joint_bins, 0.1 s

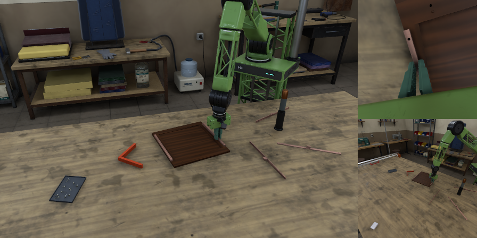R joints -10 54 112 0 14 130, 790 123 8, 0 0 -100, 87 -50 0, 8. Torso joints 700. Base. Camera 1938 726 874, -70 -52 -50, -59 81 -1

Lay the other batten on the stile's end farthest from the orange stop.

128 128 128 128 128 128 57 128 128 128 128
